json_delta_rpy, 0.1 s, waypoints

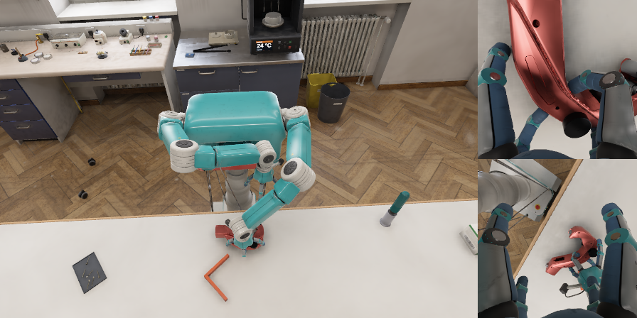R 270 114 977, 0 -1 -100, 97 -23 0, 126, tips 0 -73 123, 73 0 123, 0 73 123, -73 0 123. L 433 27 782, -15 5 -99, -99 3 15, 36, tips 0 25 111, 75 0 122, 0 -24 109, -81 0 119. Base. Camera 961 31 1930, -67 -1 -74, 2 100 -4

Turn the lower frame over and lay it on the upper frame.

{"right": {"position": {"x": 0.0, "y": -0.1, "z": -0.3}, "rotation": {"roll": 0.0, "pitch": 0.0, "yaw": -0.7}, "thumb": {"thumb_x": 0.0, "thumb_y": 0.1, "thumb_z": 0.0}, "index": {"index_x": -0.1, "index_y": 0.0, "index_z": 0.1}, "middle": {"middle_x": 0.0, "middle_y": -0.1, "middle_z": 0.1}, "ring": {"ring_x": 0.1, "ring_y": 0.0, "ring_z": 0.1}}, "left": {"position": {"x": -0.7, "y": -0.2, "z": -1.1}, "rotation": {"roll": 0.7, "pitch": 0.2, "yaw": 0.0}, "grip": 0.17, "thumb": {"thumb_x": 0.0, "thumb_y": -15.5, "thumb_z": -10.8}, "index": {"index_x": -0.6, "index_y": 0.0, "index_z": 0.3}, "middle": {"middle_x": 0.0, "middle_y": 20.1, "middle_z": -11.4}, "ring": {"ring_x": 3.3, "ring_y": 0.0, "ring_z": 1.7}}, "base": {"forward": 0.3, "left": 0.0, "turn_left": 0.0}}
